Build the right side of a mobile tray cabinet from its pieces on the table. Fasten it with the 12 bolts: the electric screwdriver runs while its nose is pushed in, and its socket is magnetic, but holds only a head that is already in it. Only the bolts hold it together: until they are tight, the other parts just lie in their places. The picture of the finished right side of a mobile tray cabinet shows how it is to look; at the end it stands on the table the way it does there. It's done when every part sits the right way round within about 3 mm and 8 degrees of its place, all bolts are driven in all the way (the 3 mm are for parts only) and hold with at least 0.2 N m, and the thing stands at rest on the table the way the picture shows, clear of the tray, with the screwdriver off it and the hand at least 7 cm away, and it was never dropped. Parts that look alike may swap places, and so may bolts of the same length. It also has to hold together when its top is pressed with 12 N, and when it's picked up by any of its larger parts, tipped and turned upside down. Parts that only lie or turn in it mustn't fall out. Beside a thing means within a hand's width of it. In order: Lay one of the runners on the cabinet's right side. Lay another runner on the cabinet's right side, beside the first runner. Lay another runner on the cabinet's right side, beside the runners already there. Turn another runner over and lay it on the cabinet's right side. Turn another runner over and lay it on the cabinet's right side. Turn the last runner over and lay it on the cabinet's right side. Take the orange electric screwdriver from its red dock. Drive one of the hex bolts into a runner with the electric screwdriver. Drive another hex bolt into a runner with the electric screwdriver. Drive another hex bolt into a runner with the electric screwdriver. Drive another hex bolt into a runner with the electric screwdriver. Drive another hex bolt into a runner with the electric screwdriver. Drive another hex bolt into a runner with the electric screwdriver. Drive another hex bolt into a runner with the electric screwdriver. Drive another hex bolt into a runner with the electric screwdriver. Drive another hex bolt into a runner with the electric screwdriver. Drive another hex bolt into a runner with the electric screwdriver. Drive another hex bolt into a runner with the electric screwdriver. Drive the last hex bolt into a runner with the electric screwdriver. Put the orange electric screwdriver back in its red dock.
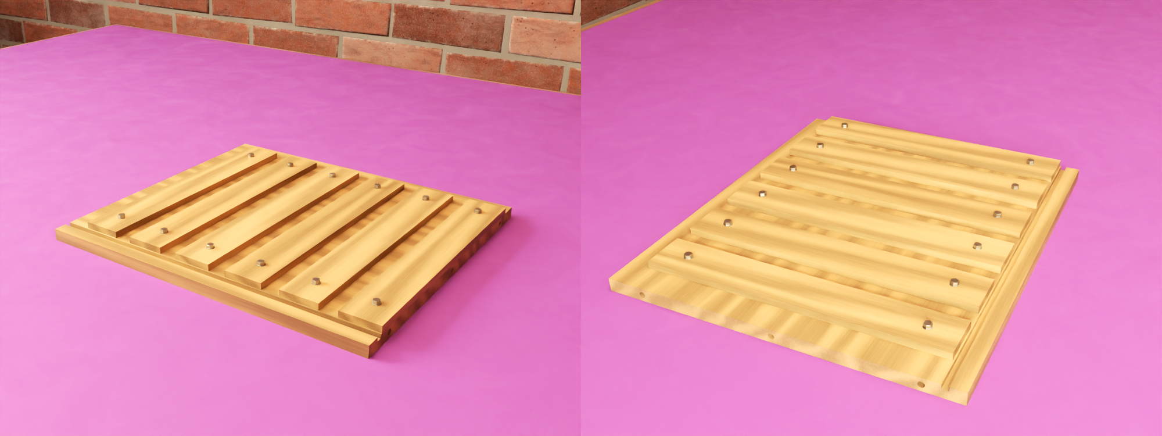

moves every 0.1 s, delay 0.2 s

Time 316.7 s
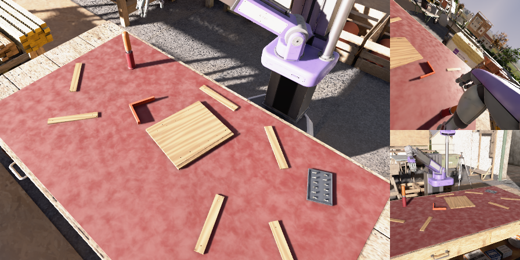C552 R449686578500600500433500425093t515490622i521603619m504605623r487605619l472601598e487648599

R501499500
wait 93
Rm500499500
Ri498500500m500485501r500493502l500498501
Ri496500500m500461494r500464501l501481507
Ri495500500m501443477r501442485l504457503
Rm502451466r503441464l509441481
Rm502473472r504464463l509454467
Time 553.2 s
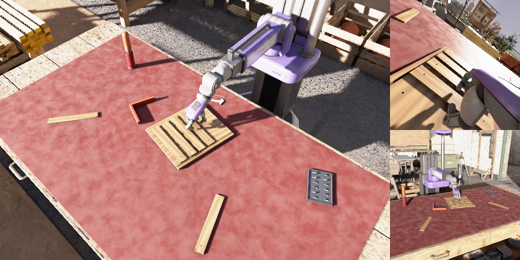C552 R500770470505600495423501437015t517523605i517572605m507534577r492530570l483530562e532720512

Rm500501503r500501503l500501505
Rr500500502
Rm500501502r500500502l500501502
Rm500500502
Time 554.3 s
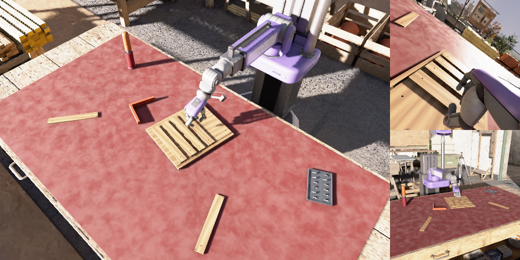C552 R500766470506600495423501437016t517523604i517572606m507536587r491531578l482532570e533716512

B509528501
B511535501
B514542501
B516548501
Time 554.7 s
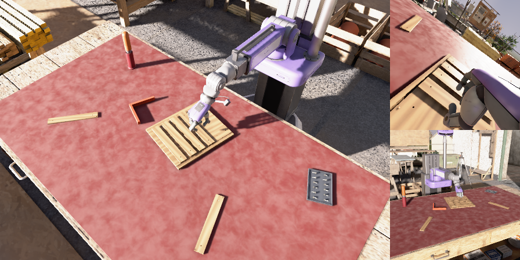C552 R505766461506600495423501436016t517523604i517572606m507536587r491531578l482532570e537716506

B517555501
B518559501
B520562501
B521566501
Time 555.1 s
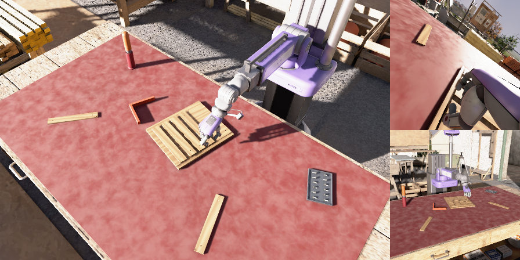C552 R520766438506600495423501436016t517523604i517572606m507536587r491531578l482532570e552716481

B522567502
B522567502
B521565501
B520564501
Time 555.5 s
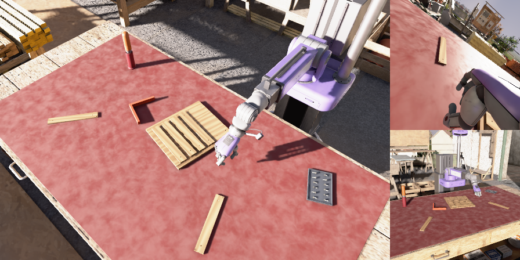C552 R536766412506600496423501436016t517523604i517572606m507536587r491531578l482532570e568716455

B519561501
B518556501
B516550501
B514543501
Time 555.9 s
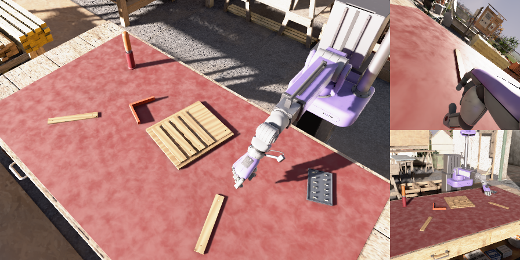C552 R551766388505600496423501436016t517523604i517572606m507536587r491531578l482532570e583716431

B512537501
B509530501
B507521500
B504512500
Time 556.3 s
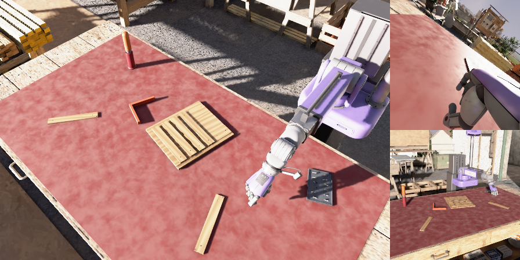C552 R560766374506600496424501435016t517523604i517572606m507536587r491531578l482532570e590716419

hold
hold
hold
hold
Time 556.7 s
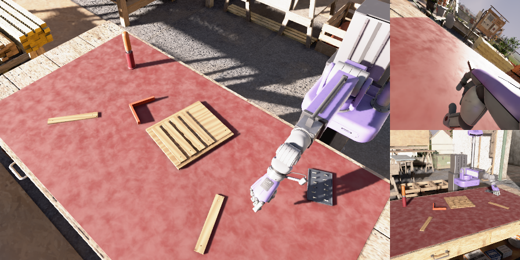C552 R562766370506600496424501435016t517523604i517572606m507536587r491531578l482532570e594716413

hold
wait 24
R500498501
R498497500500501500500t500498501i500502500
R493495499501504499500t499495502i499506500
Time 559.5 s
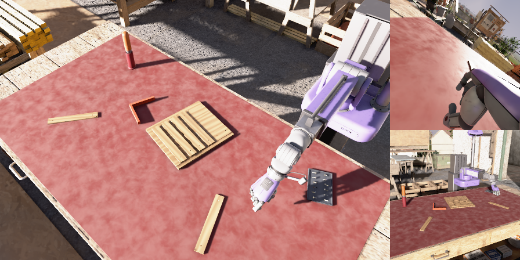C552 R562766370506600496424501435016t517523604i517572606m507536587r491531578l482532570e594716413

R486495497502507498500
R478495494503512496500t500497501
R471497492503516496500
R468497491503518496500
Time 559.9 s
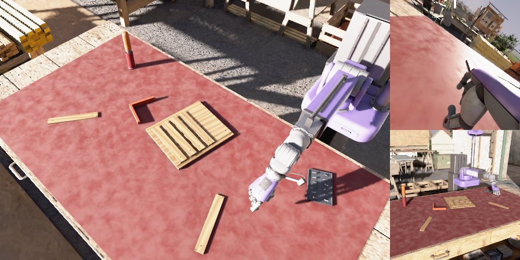C552 R559764369507600497420504441023t516519606i516577606m507536587r491531578l482532570e590714409

R468497491503519497500
R468496492504519498500
R468496492503519499500
R468496492503519500500
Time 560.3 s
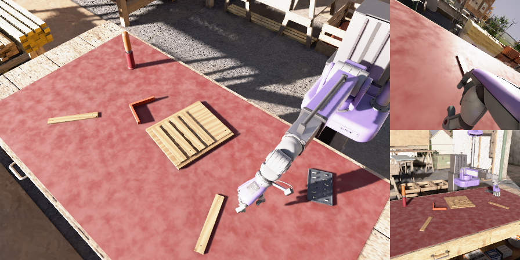C552 R548764366512599498409510459024t516518606i516578606m507536587r491531578l482532570e582712401

R468496492503519500500
R469495492502519501500
R470494493502519502500
R471494494502519503500
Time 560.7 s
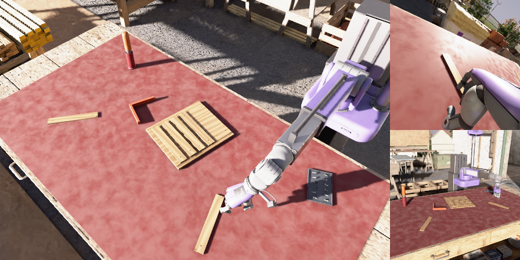C552 R535762363513599499402513485024t516518606i516578606m507536587r491531578l482532570e572710390

R472495495502519503500
R472496495501519504500
R474496494501518504500
R477496495501516504500
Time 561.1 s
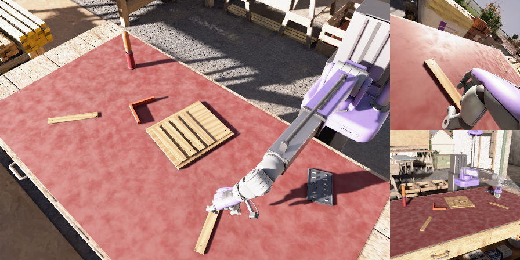C552 R523761360510599499401510511024t516518606i516578606m507536587r491531578l482532570e562709380

R483497496501513504500
R489498498501509503500
R494498498500505502500
R497499500500502501500
